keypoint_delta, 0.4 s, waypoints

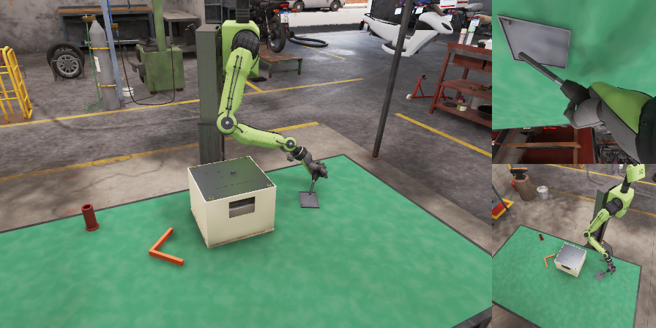R 376 752 1258, 91 -2 -40, 14 95 26, 0, tips 35 64 102, 20 38 67, 6 37 67, -9 34 61. Base. Camera 846, 0 49 87, 100 -1 0

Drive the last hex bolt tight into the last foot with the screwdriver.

R480518496499511499497511499t499501499i501508490m499508494r499509492 B500500500
